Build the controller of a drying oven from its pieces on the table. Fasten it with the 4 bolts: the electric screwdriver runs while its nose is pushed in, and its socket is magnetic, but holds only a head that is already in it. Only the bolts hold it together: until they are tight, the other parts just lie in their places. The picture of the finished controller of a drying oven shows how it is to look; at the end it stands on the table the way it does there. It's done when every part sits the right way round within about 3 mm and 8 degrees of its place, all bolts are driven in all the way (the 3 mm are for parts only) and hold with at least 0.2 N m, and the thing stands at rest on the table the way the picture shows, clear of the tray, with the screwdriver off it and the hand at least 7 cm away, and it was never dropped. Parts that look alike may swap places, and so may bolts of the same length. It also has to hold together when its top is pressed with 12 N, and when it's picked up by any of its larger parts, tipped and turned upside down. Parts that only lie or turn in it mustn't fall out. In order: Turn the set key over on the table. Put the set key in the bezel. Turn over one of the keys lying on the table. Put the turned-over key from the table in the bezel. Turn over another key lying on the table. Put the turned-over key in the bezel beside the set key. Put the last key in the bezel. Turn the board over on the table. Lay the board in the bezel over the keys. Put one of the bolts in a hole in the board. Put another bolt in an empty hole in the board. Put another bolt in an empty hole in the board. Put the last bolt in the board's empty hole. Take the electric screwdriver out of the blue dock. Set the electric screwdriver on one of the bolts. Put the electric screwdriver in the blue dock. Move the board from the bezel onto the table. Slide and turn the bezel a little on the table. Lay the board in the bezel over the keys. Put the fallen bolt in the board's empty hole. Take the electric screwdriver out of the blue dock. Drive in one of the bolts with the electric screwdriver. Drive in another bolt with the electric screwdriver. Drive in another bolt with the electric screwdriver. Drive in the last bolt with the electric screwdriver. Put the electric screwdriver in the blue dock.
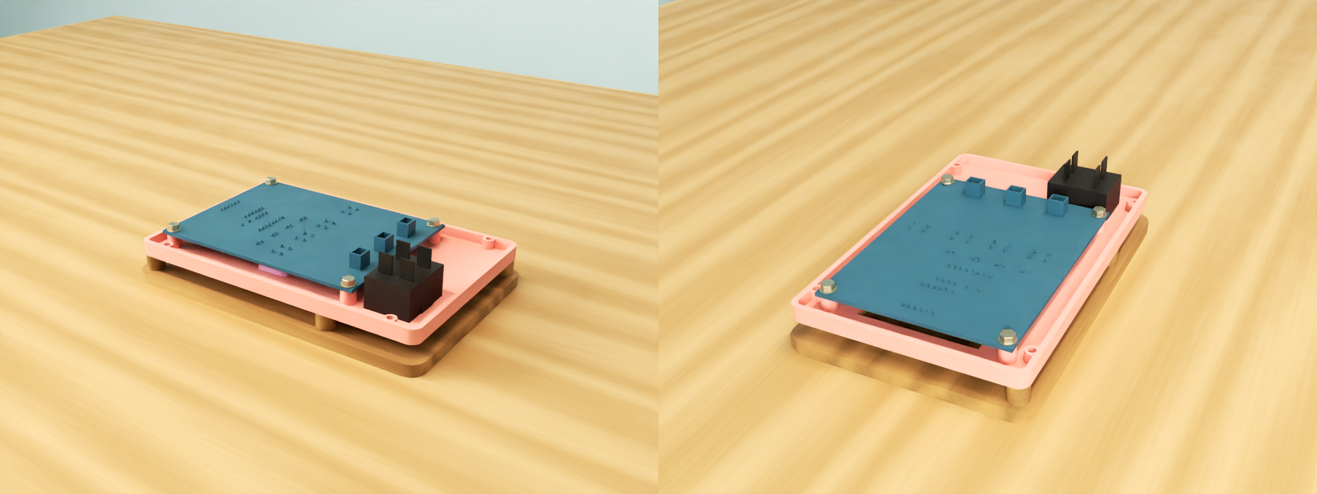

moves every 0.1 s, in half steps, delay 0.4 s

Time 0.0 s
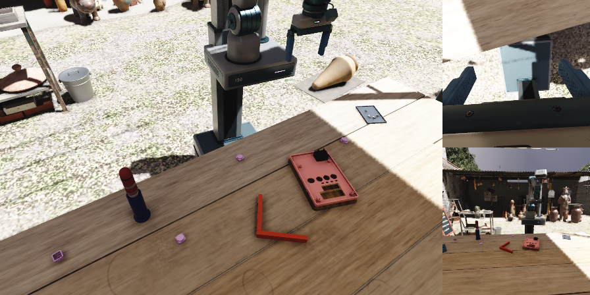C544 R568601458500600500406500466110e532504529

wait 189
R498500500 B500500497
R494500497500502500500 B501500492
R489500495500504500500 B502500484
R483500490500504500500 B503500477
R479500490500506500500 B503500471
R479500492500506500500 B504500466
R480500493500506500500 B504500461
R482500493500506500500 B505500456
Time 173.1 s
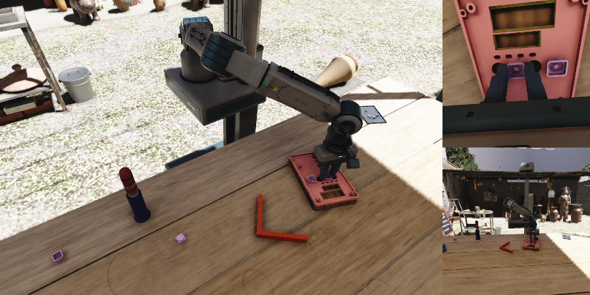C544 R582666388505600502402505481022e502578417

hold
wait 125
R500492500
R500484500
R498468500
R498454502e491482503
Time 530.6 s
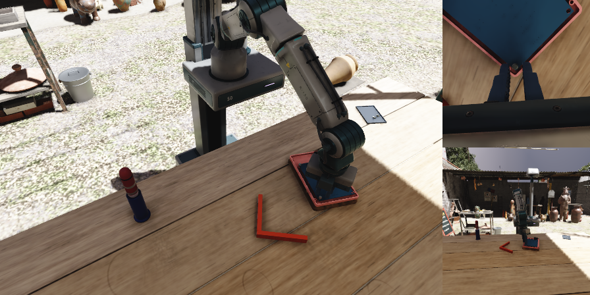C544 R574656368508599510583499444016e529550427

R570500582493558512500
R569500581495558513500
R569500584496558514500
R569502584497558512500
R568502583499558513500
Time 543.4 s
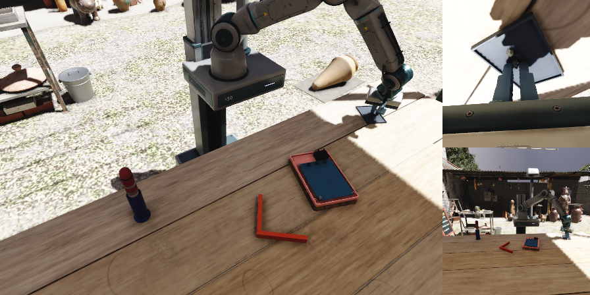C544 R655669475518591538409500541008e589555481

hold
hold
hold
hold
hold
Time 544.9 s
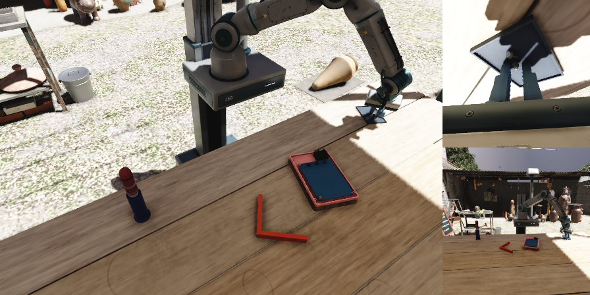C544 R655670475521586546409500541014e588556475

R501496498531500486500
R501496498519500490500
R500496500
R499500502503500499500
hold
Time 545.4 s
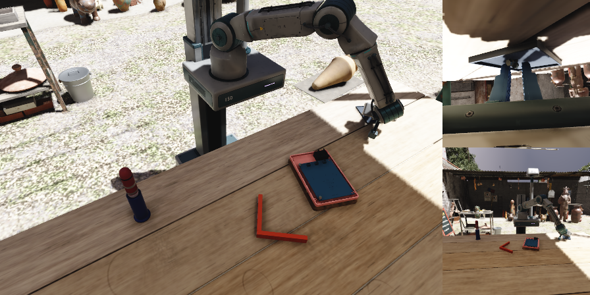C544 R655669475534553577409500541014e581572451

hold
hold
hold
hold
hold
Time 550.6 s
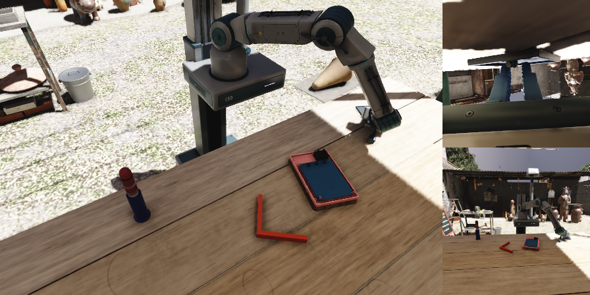C544 R655668475534547581408500539014e581575450

hold
hold
hold
hold
hold
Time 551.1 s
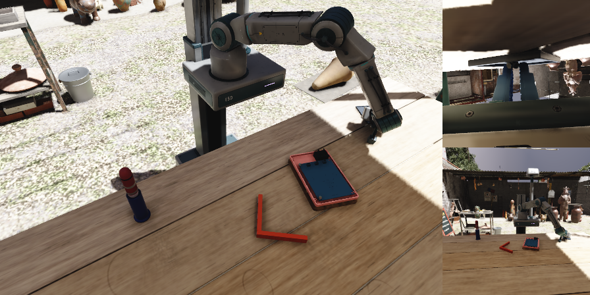C544 R655669475534547581408500538008e581575450

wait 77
R500496500
R500490500
R497482498
R493468492499502502500
R490454481495504501500e488450509
R481446466491508504500
R471444453484512507500
R463452437480516511500
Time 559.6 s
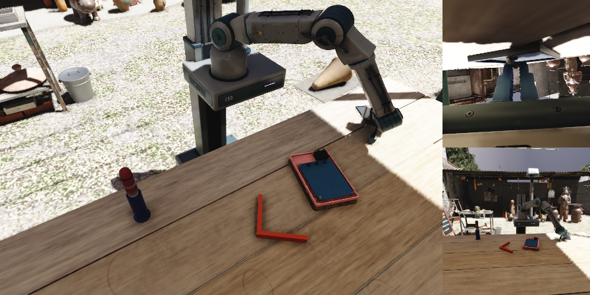C544 R655666474534548581408499538008e580572450

R458464425476518514500
R455480418475522515500
R452490415474524517500
R450496411475524520500
R451500409475524520500
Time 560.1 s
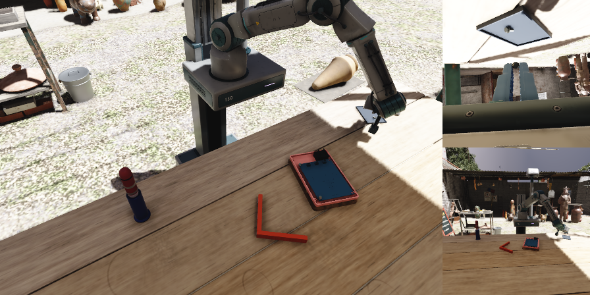C544 R648653462539560570413499549008e573552453

R450502411476524521500
R452500412477524524500
R452500412477524524500
R452500412477524524500
R448502410480524527500
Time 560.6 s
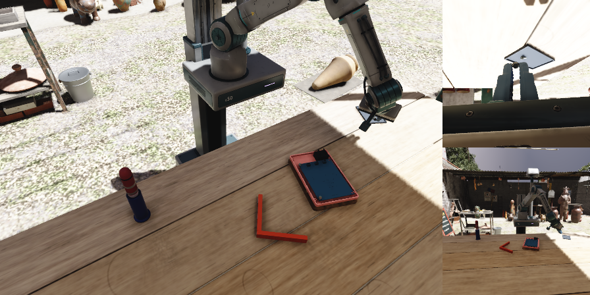C544 R635651438540580545426499567008e567542457

R448504405481524528500
R450502406481524528500e526522508
R449498408482524527500
R449496413484524528500
R447500412485524530500
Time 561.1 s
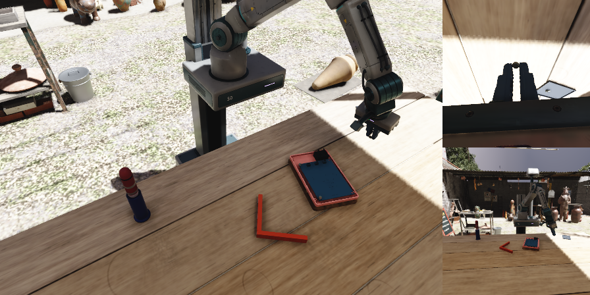C544 R621651414527594520443499582008e569541460

R449504413486524531500
R450510415490524529500
R455516423491522527500
R462522434493518524500
R473526454494512518500
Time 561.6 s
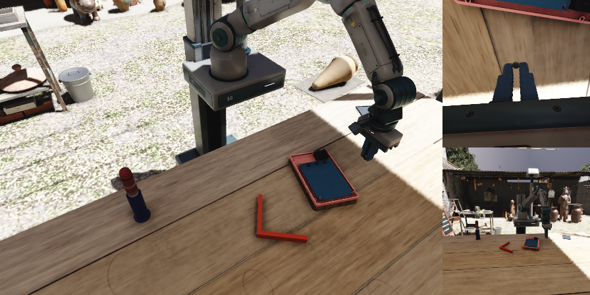C544 R609651392506600503461499592008e574548459

R483530469497508510500
R492528486
R496522495
R498514499500500500500
R500508500
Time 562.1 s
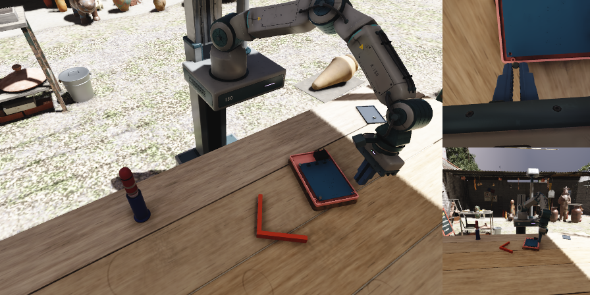C544 R598656373482598497479499598008e578567449

hold
hold
hold
hold
hold
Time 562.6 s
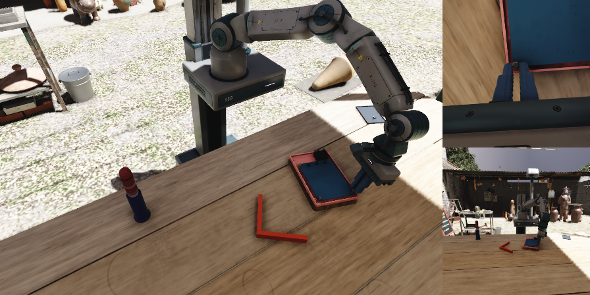C544 R597660372481598497480499598008e578570448

R500500500
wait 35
R501502503
R501506503
R502508501499500502500
R502508501
R502508501
R500506500
R500506500
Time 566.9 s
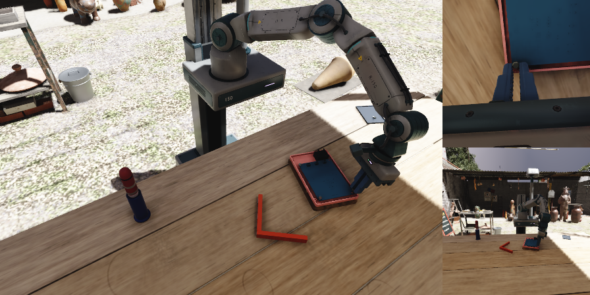C544 R597662372481598497480499598008e578570449

R500506500
hold
R498502499
hold
hold
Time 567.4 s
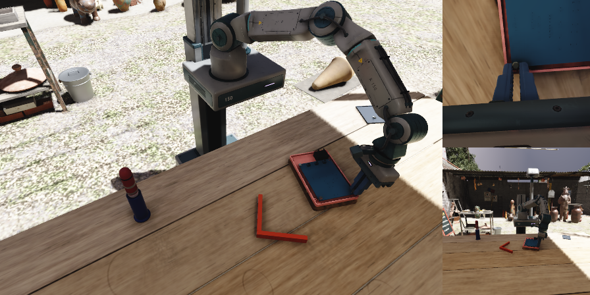C544 R598663372481598497480499598008e579571449

hold
R500500500
hold
hold
hold
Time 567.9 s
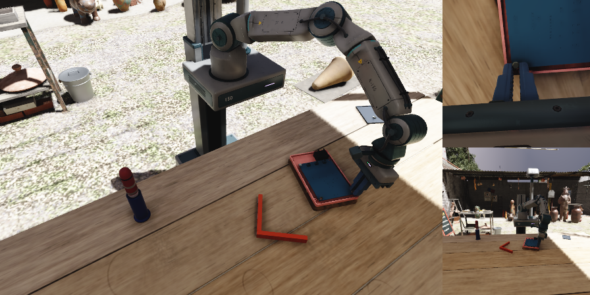C544 R597664372481598497480499598008e579571448

hold
hold
hold
hold
hold
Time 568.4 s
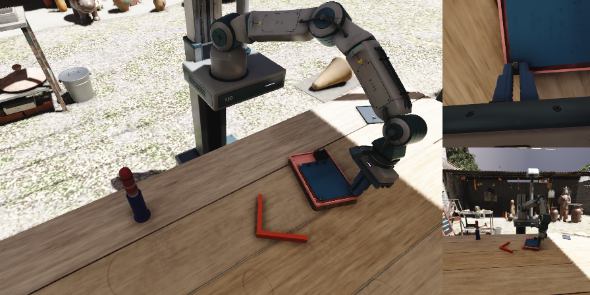C544 R597664372481598497480499598008e579572448

hold
hold
hold
hold
hold
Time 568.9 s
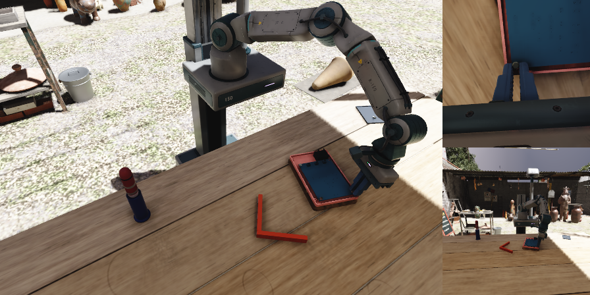C544 R597664372481598497480499598008e579572448

hold
hold
hold
hold
hold
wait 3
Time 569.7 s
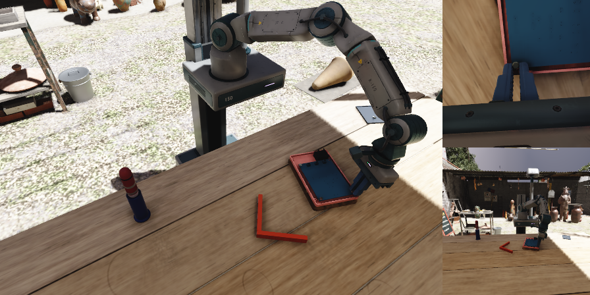C544 R597664372481598497480499598008e579572448

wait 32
R500500500500500500514
R500500500500500500505
hold
hold
hold
hold
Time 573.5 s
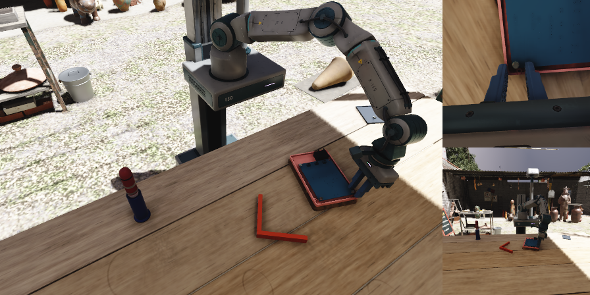C544 R597664372481598497480499598013e579572448

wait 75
R500492500
R499484502500500500503
R504472509501496498500
R511462518500490496500
R523454536501482494500
R531456557503472490500
R545468574505464487500
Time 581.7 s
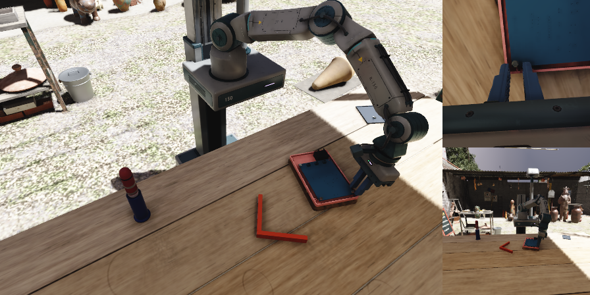C544 R597661372481598497479499598016e578570449

R550482585506460485500e502440552
R554492591508456486500
R554498594511454485500
R552498590512454486500
R550498589512454486500
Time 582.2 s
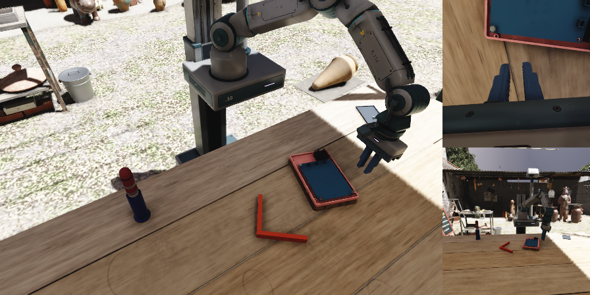C544 R606652386491599496457500590016e578556458

R553498593513456489500
R553500593515456490500
R555500592515454490500
R555500592517454491500
R555500592518456492500
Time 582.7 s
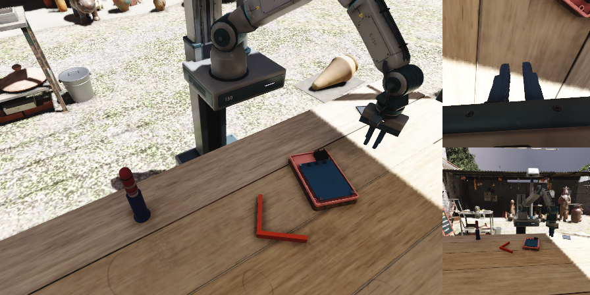C544 R621651413504600506421500561016e577543469

R555500589517456494500
R553500588518454497500
R553502588518454497500
R550512585517456498500
R545520582516460500500
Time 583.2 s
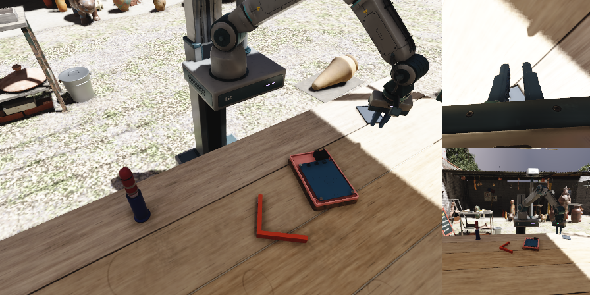C544 R636651438505597523403500523016e578544471

R542534575515464502500
R537546563513470501500
R527550546509478501500
R517542531506484501500
R509528517
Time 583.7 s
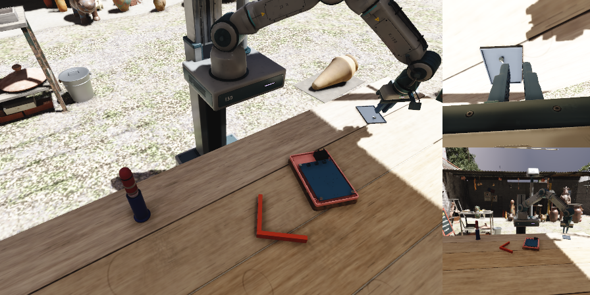C544 R648654458495593536401500487016e584552473

R503518506
R500508500
hold
hold
hold
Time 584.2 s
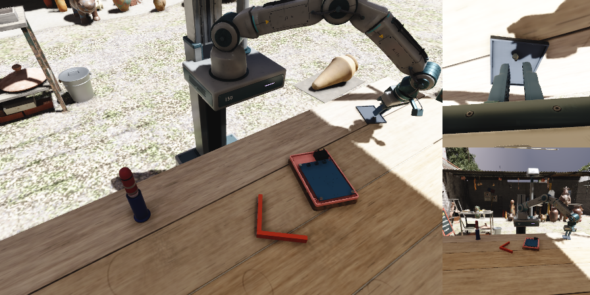C544 R653665467488591541404500472016e592566474

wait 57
R499500502500500500496
R499502502
R499504502
R498508503
R498512508
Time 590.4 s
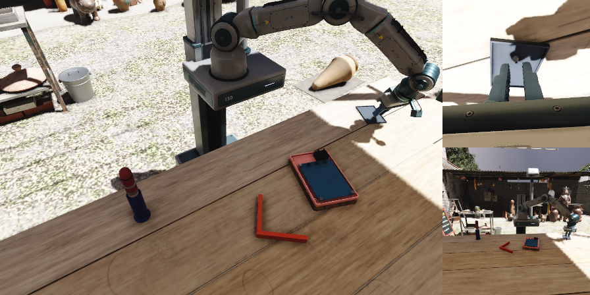C544 R653665467488591541404500472012e592566474

R498514508
R499514506
R497512505
R498508503
R499506502
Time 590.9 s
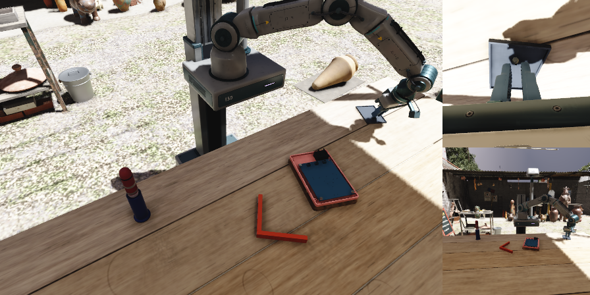C544 R653667468488591541404500472012e592567474

hold
hold
R500500500500498500488
hold
hold
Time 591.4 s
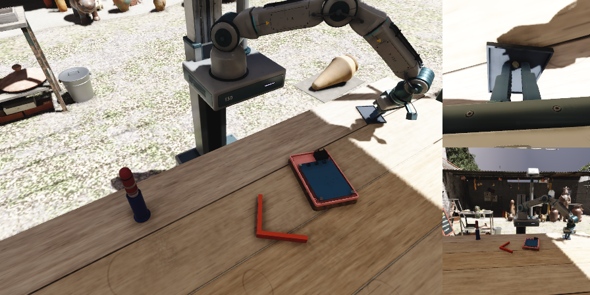C544 R652670469488591541404500472012e593568474

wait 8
R499498502
R499496502500502500500
R500492500500510500500
R500488500500520500500
R503488499500534500500e490470506
R503490499500548500500
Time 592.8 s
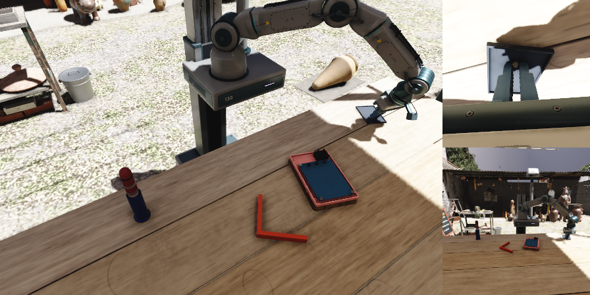C544 R652670469488591540404500471008e593568474

R503498499500554500500
R503504499501550498500
R503508499501536498500
R501508498500520500500
R500508500
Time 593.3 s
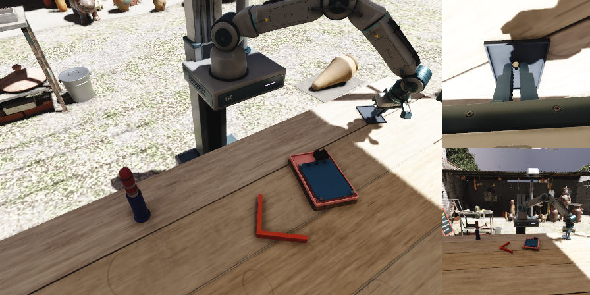C544 R653668470500591542400500501008e590560475

R500506500
R500504500
R500502500
hold
R500500500498500499515
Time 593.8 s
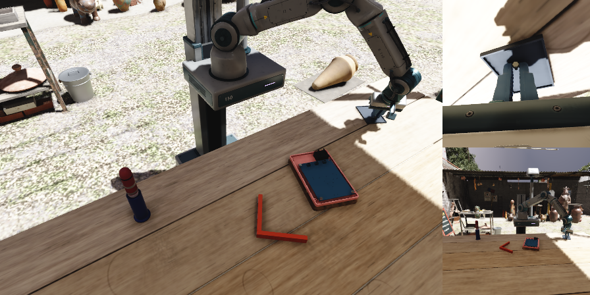C544 R654670470510590541403500523008e589558475

R500500500500500500506
R500500500500500500500
R500500500
hold
hold
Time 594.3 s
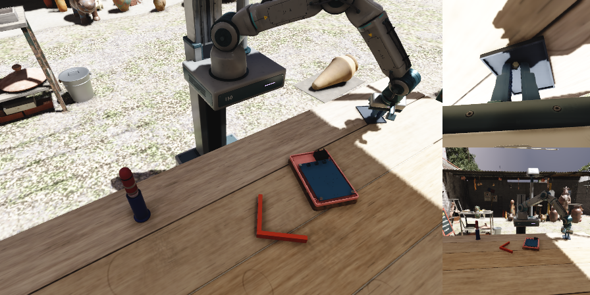C544 R654670470510591541403500523023e589558475

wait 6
R500500500505500499500
R498498499513500498500
R498496499524500495500
R500494500536500491500
R499496497548500489500
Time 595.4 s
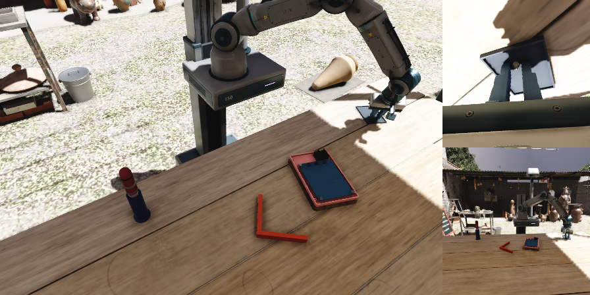C544 R654670470510590541403500523014e589559474

R498496496554500487500
R499496497551500488500
R498496499545500489500
R498498499535500492500
R499498497522502494500
